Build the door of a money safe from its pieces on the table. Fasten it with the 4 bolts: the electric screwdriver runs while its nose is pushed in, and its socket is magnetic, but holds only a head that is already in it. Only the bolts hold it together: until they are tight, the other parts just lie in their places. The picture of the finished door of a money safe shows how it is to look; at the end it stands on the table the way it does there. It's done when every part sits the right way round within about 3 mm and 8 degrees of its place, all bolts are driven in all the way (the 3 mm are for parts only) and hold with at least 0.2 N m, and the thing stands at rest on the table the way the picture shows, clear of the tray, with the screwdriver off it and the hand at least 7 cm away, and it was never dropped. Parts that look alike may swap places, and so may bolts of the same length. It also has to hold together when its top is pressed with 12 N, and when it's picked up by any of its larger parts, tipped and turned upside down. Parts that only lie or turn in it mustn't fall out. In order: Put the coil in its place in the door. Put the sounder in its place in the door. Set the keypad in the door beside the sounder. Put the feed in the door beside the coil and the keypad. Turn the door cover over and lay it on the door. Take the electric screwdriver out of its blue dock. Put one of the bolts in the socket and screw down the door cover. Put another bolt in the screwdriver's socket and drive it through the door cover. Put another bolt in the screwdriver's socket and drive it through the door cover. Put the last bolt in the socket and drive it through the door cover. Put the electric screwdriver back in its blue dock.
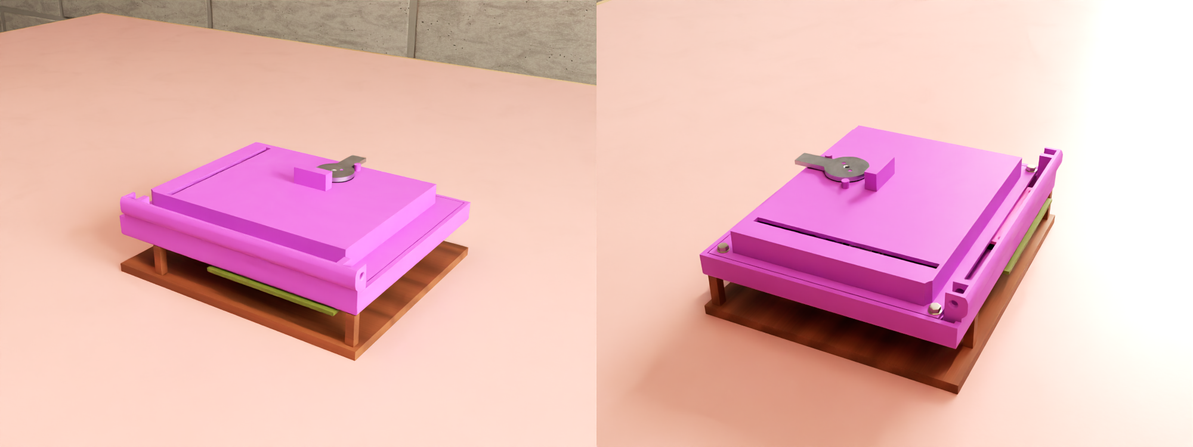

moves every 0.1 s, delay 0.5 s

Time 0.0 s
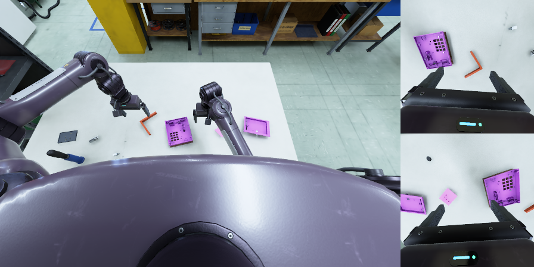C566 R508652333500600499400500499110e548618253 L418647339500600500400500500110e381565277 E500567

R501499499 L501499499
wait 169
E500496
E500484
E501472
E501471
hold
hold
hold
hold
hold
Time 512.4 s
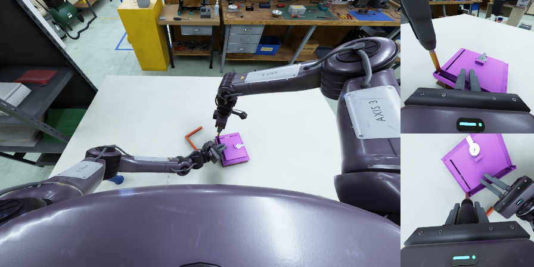C559 R525653347500600500471500404034e575541310 L534673331574541553558501419008e421603283 E500560

hold
R508506499
L497511499
R503507498
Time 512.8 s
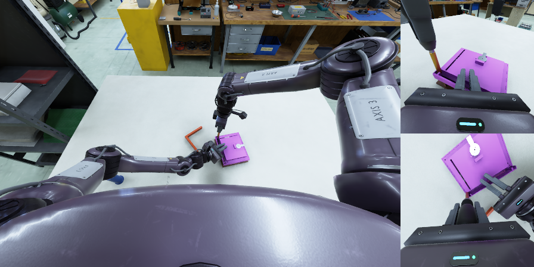C559 R525653347500600501472501404034e577547310 L534673331574541553558501418008e420605281 E500560

L497510498
R503508498
hold
hold
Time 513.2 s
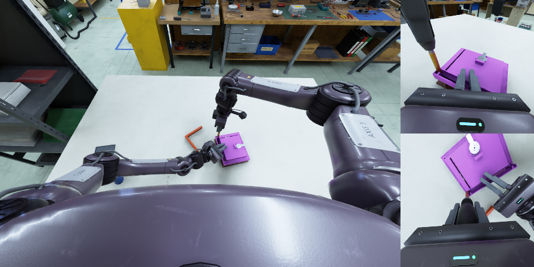C559 R525652347498600501471500404034e583562306 L534672330574541553558501418008e419605279 E500560

hold
hold
hold
hold
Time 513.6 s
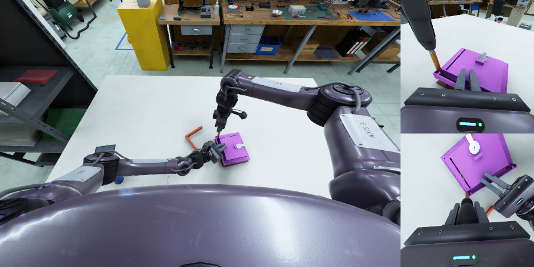C559 R525652347498600501471500404034e583562306 L534672331574541553558501419008e420605279 E500560

hold
Re498513497
Le501502498
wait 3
R503507498e497499501
hold
R504505498e498495502
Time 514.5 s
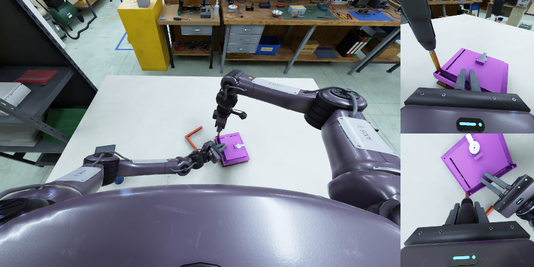C559 R525652347498600501472500404034e583565306 L534672331574541553558501419008e419606279 E500560

R505504498
R505503498e497494503
R505501498499500497500
R505500497e495493504
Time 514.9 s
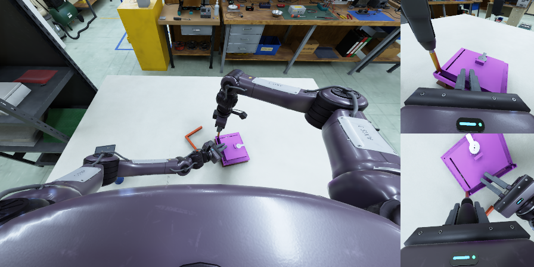C559 R525652347498600501472500404034e583564306 L534673331574541553558501419008e420606279 E500560

R505499497
R505498498e496491503
R505495498
R504491498e495488504 L497509498
